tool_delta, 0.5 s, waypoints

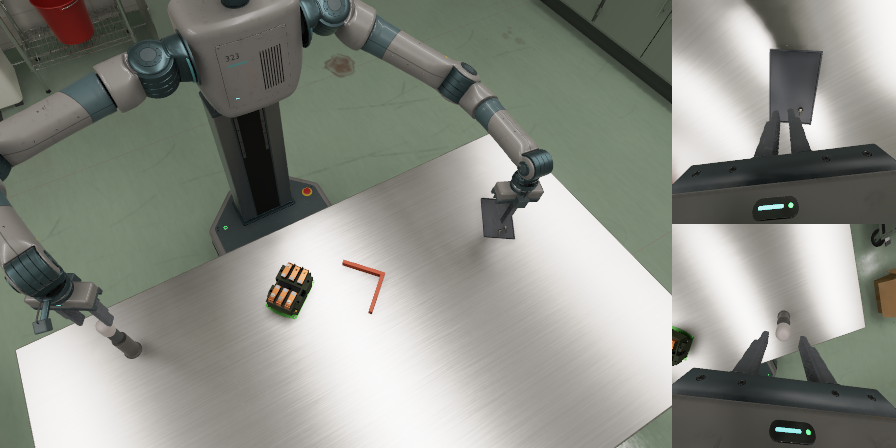R -555 1049 381, 0 100 1, -100 0 2, 56. L 508 1238 773, -7 100 -3, 99 7 11, 16. Base. Camera 1293, 0 85 52, 100 0 0

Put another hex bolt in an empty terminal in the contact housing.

R500501500500500500500 L505534518491499509501 B500500500
